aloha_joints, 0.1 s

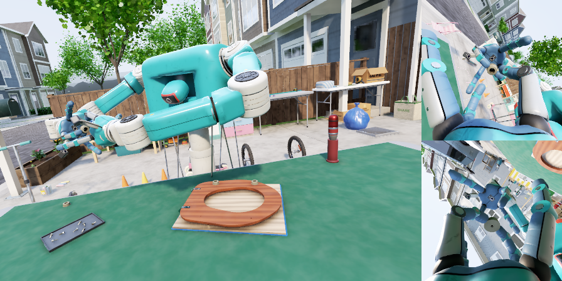R joints 50 40 -52 85 -27 43 14, 492 -21 290, 0 100 0, -97 0 26, 20, tips 0 -17 110, 82 0 118, 0 17 111, -83 0 118. L joints 58 43 -67 85 -8 39 -90, 492 12 289, 0 -100 0, 25 0 97, 38, tips 0 26 123, 96 0 108, 0 -26 123, -95 0 110. Torso joints 486. Base. Camera 791 682 382, -76 -60 -25, -59 80 -12
[1.017, 0.751, -1.162, 1.484, -0.138, 0.682, -1.565, 0.30, 0.000, 0.026, 0.123, 0.096, 0.000, 0.108, 0.000, -0.026, 0.123, -0.095, 0.000, 0.110, 0.869, 0.692, -0.914, 1.482, -0.477, 0.755, 0.247, 0.16, 0.000, -0.017, 0.110, 0.082, 0.000, 0.118, 0.000, 0.017, 0.111, -0.083, 0.000, 0.118, 0.486, 0.000, 0.000, 0.000]

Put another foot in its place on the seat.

[1.036, 0.716, -1.174, 1.479, -0.150, 0.644, -1.554, 0.30, 0.000, 0.026, 0.123, 0.096, 0.000, 0.108, 0.000, -0.026, 0.123, -0.096, 0.000, 0.109, 0.869, 0.691, -0.914, 1.482, -0.477, 0.755, 0.247, 0.04, 0.000, -0.014, 0.109, 0.082, 0.000, 0.119, 0.000, 0.013, 0.109, -0.083, 0.000, 0.118, 0.486, 0.000, 0.000, 0.000]
